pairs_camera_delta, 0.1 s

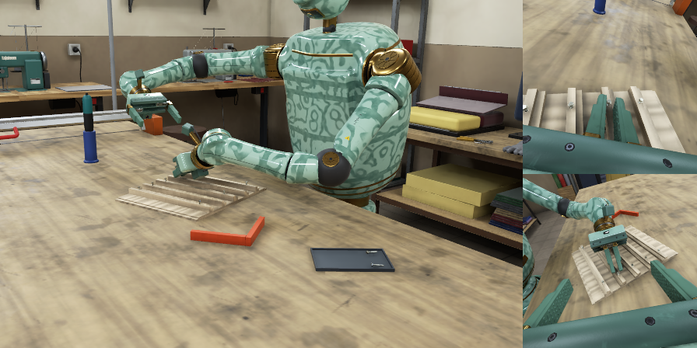R -299 -158 1588, 53 59 -61, -81 14 -57, 110. L -228 -4 1516, -57 31 76, 76 -16 63, 11. Base. Camera 439, 2 -96 -26

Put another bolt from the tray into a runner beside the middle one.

R: position x=+0 y=+0 z=+0 | L: position x=+4 y=-2 z=-6 | base forward=+0 left=+0 turn_left=+0.0
